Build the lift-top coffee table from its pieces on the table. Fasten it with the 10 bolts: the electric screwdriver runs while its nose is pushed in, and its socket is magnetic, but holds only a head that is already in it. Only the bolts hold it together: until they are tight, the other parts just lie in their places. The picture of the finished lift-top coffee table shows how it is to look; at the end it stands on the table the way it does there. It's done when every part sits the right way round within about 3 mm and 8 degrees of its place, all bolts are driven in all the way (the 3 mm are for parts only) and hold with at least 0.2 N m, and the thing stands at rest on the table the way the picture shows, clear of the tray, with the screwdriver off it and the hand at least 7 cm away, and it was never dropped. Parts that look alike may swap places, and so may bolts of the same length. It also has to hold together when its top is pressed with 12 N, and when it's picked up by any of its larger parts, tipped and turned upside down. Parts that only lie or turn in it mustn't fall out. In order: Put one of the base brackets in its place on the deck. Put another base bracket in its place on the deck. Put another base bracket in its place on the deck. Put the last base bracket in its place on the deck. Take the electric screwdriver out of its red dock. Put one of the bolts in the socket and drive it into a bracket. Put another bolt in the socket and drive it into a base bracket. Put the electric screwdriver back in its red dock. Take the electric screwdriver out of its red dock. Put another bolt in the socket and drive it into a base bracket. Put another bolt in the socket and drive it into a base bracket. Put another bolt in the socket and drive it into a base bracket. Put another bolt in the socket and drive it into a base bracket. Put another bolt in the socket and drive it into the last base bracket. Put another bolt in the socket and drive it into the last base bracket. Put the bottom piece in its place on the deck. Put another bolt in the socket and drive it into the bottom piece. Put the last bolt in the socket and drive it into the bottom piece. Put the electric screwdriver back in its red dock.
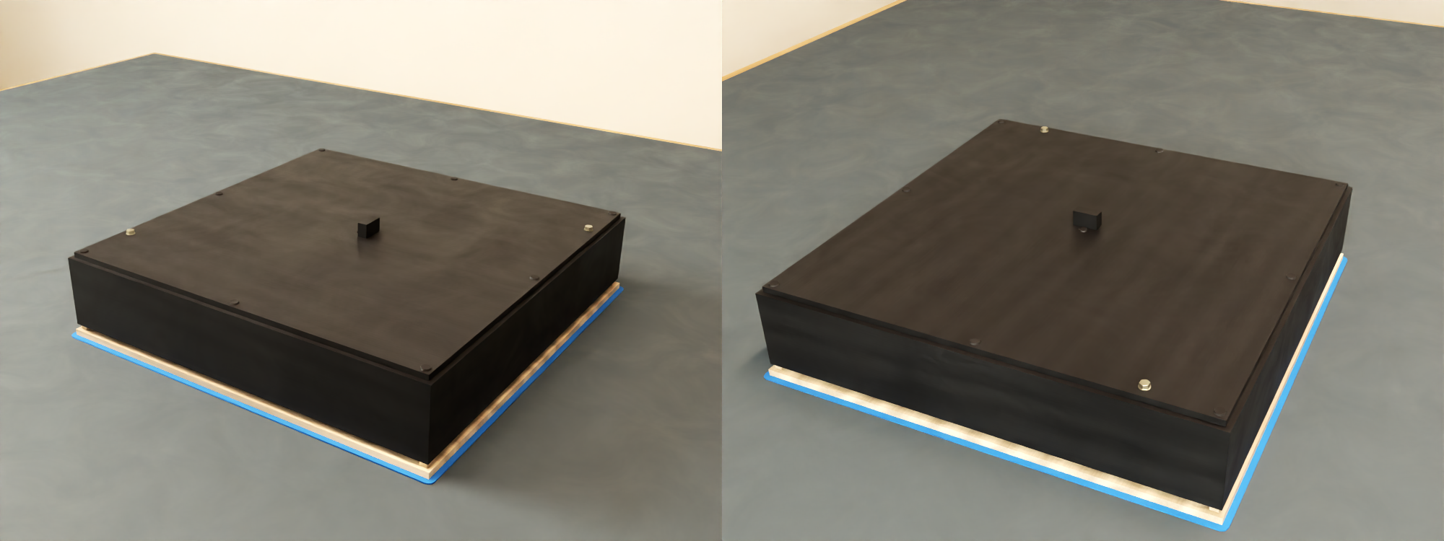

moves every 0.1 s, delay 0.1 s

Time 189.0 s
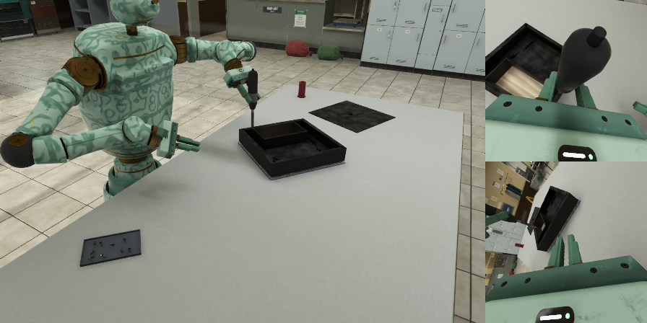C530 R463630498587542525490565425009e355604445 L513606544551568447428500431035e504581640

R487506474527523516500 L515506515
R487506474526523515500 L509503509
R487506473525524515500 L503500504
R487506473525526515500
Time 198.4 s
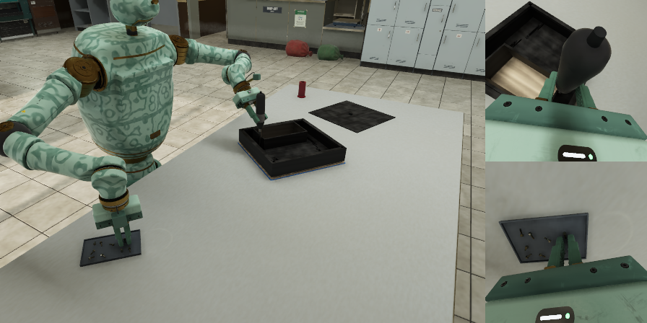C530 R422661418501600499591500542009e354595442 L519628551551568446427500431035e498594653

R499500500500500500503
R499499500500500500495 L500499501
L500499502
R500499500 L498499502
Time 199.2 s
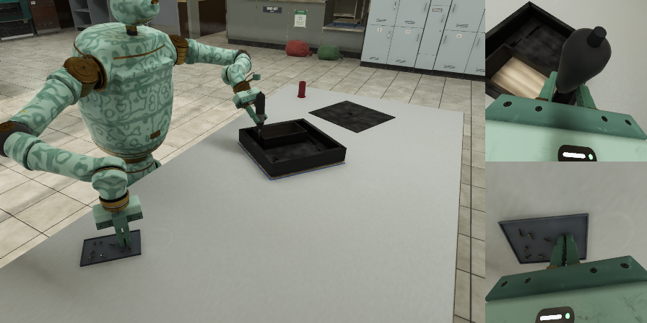C530 R422661418501600499591500542004e354595443 L519628550551568446427500431035e498594652

L499499502
L497499499
L499499498
L502499500
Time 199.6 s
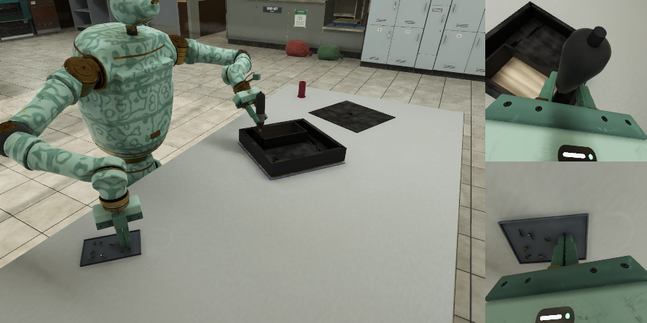C530 R422661418501600499591499542002e354595443 L519628551551567446428499431035e498594653

L501499502
L498499502
L498499500
L499499497
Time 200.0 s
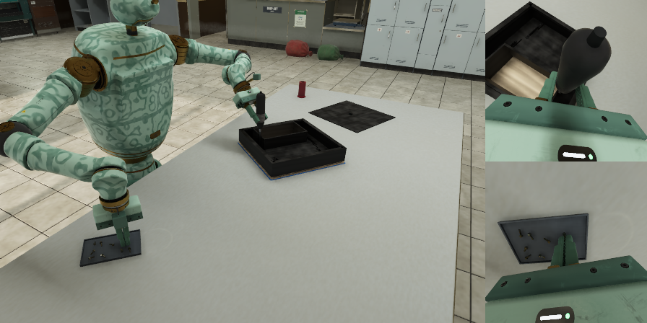C530 R422661418501600499591499542002e354595443 L519628551551567446427499431035e498594653

L501499499
L502499502
L501499503
L498500500
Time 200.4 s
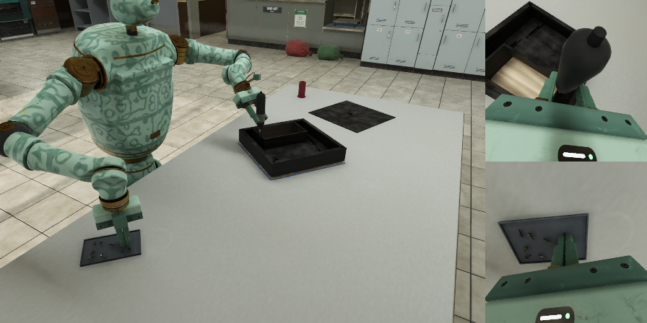C530 R422661418501600499591499542002e354595442 L520628551550568446427499431035e498594653

hold
hold
L499501500
hold
hold
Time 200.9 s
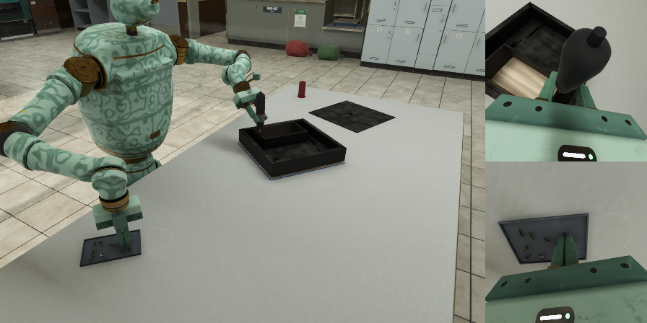C530 R422661418501600499591499542002e354595443 L519628551551567446427500431035e498594653

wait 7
L499500500
L499498500
hold
L500498500
hold
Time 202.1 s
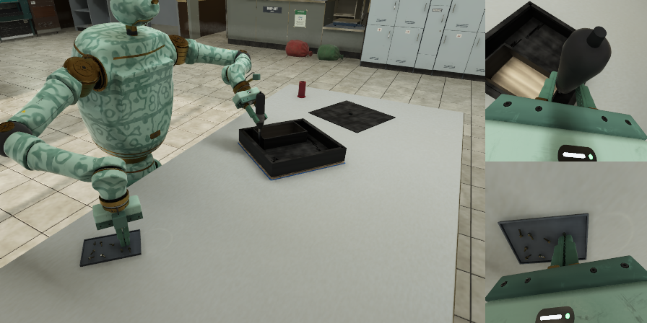C530 R422661418501600499591499542002e354595443 L519628551551568446427500431035e498594653

hold
hold
L499498500
L499499499
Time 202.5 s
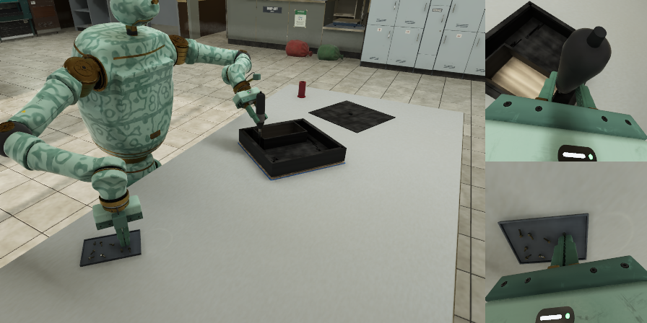C530 R422661418501600499591499542002e354595443 L519628551550568446427499431035e498594653

L500499500
hold
L498499502
L497499500
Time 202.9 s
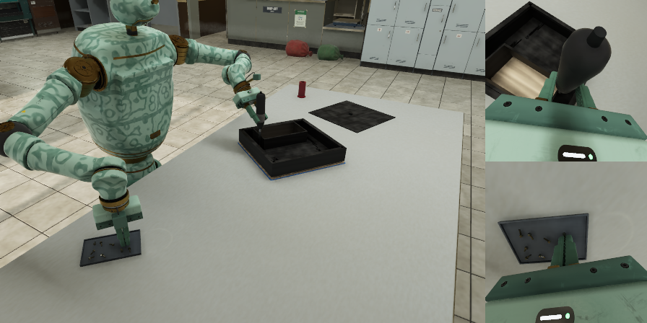C530 R422661418501600499591499542002e354595443 L519628551551567446427499431035e498594652

L499499499
L501499499
L501499501
L499499502
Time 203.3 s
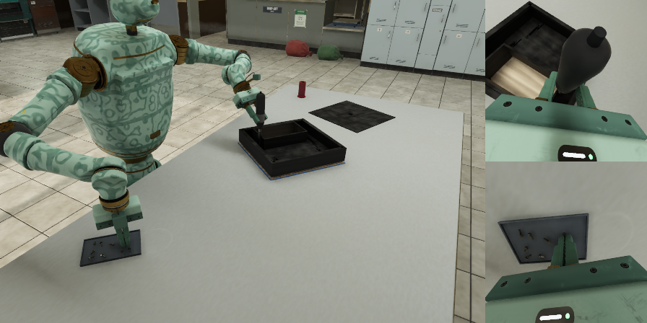C530 R422661418501600499591499542002e354595443 L519628550550568446427499431035e498594652

L498499500
hold
L501499499
L502500501
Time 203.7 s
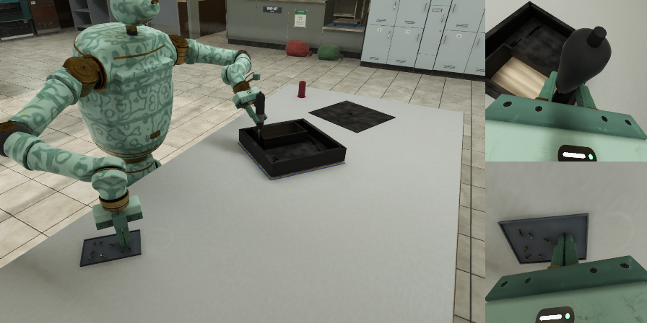C530 R422661418501600499591499542002e354595443 L519628551551568446427500431035e498594652

L499500502
L497500502
L498500498
L500500497
